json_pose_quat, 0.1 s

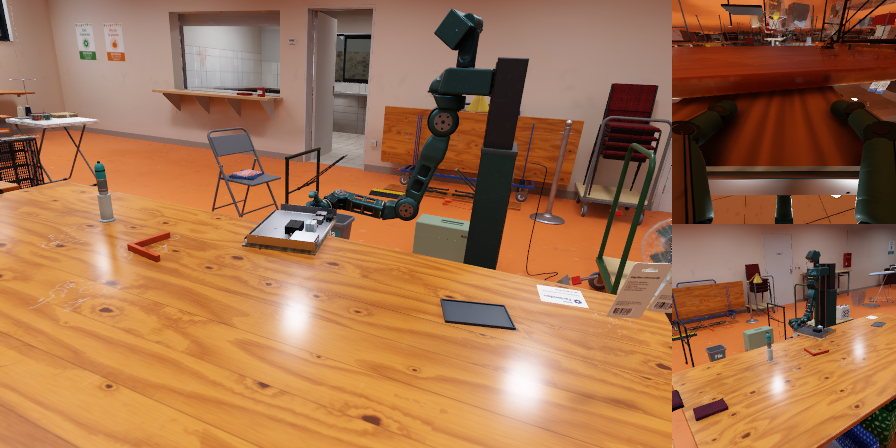R 453 291 31, -18 97 16, -84 -23 49, 120, tips 0 -68 153, 59 34 152, -59 34 152. Base. Camera -118 1546 494, 33 -88 -34, -93 -37 5
{"arm": {"position": [0.453, 0.291, 0.031], "rotation": [0.320, -0.374, 0.531, 0.691], "gripper": 0.120, "thumb": [0.000, -0.068, 0.153], "index": [0.059, 0.034, 0.152], "middle": [-0.059, 0.034, 0.152]}, "base": [0.000, 0.000, 0.000]}

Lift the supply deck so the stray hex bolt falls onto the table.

{"arm": {"position": [0.452, 0.286, 0.033], "rotation": [0.320, -0.373, 0.530, 0.691], "gripper": 0.105, "thumb": [0.000, -0.064, 0.153], "index": [0.054, 0.031, 0.153]}}
